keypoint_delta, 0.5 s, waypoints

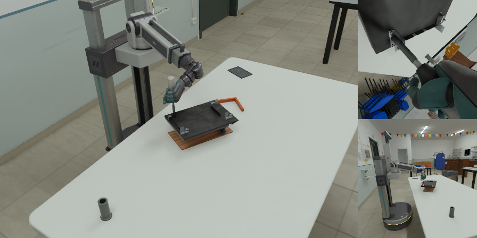R -131 891 1475, -98 18 -2, 9 42 -90, 0, tips 36 66 101, 19 31 74, 6 29 74, -8 26 69, -21 27 69. Base. Camera 1103, -3 57 82, 100 4 0

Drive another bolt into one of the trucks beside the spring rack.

R502503498499502500500502500t497506496i501499490m499500498r499503483l503501485 B500500500
